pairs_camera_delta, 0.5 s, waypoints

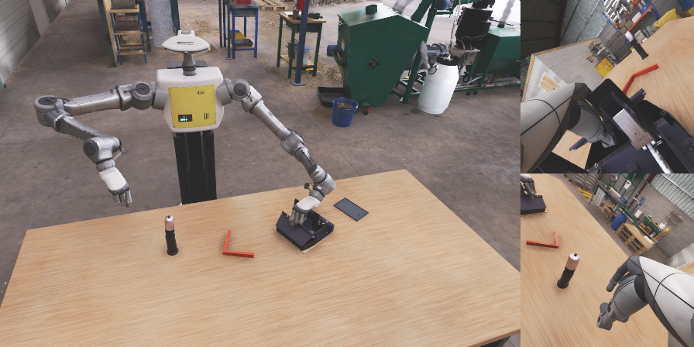R -517 114 1303, -3 81 58, 65 45 -60, 13, tips 16 30 122, 18 71 123, 7 47 80, -11 43 71. L 155 233 1501, -25 94 23, 67 -1 74, 0, tips 18 -42 122, 19 -58 123, 7 -48 68, -11 -46 60. Base. Camera 1892, 4 -81 -58

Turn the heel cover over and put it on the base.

R: grip=-1 thumb thumb_x=+0 thumb_y=+0 thumb_z=+0 index index_x=+0 index_y=+0 index_z=+0 middle middle_x=+0 middle_y=+0 middle_z=+0 ring ring_x=+0 ring_y=+0 ring_z=+0 | L: position x=+12 y=+4 z=+16 rotation rx=+0.5 ry=-0.8 rz=-2.2 thumb thumb_x=+2 thumb_y=-5 thumb_z=-2 index index_x=+1 index_y=+5 index_z=-2 middle middle_x=+0 middle_y=+0 middle_z=+1 ring ring_x=+0 ring_y=+0 ring_z=+1 | base forward=+0 left=+0 turn_left=+0.0
